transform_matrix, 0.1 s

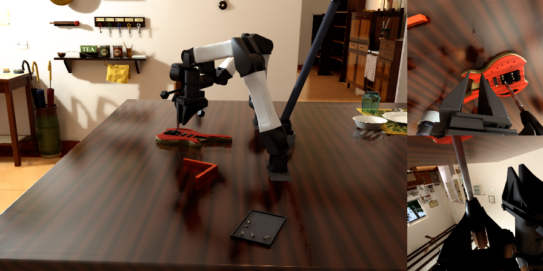R 434 -24 928, 68 72 -11, -72 69 0, 27. L 402 97 871, 2 0 -100, 60 -80 2, 24. Camera 263 1599 1262, 4 -96 -28, -100 -4 1
right matrix: -0.075 -0.725 0.685 0.434 -0.080 0.689 0.721 -0.024 -0.994 0.000 -0.110 0.928; gripper: 0.027
left matrix: 0.801 0.598 0.021 0.402 0.598 -0.802 -0.004 0.097 0.015 0.016 -1.000 0.871; gripper: 0.024

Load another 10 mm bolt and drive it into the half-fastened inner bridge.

right matrix: -0.075 -0.725 0.685 0.434 -0.080 0.689 0.721 -0.025 -0.994 0.000 -0.110 0.925; gripper: 0.017
left matrix: 0.801 0.598 0.023 0.402 0.598 -0.801 -0.004 0.097 0.016 0.017 -1.000 0.871
